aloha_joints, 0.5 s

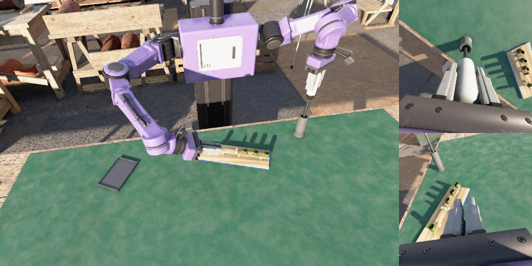R joints 94 42 73 74 5 -73 109, 584 -91 169, -8 90 -43, 100 9 0, 9. L joints 151 70 49 119 -25 -120 -66, 404 305 255, -1 0 -100, 50 -86 -1, 32. Torso joints 665. Base. Camera 1143 -174 779, -73 4 -68, 11 99 -7
[2.630, 1.222, 0.848, 2.076, -0.439, -2.086, -1.152, 0.34, 1.639, 0.734, 1.282, 1.290, 0.080, -1.268, 1.908, 0.10, 0.665, 0.000, 0.000, 0.000]

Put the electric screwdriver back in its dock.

[2.507, 1.284, 0.806, 2.154, -0.671, -1.918, -1.222, 0.00, 1.639, 0.735, 1.282, 1.292, 0.079, -1.267, 1.909, 0.10, 0.665, 0.000, 0.000, 0.000]
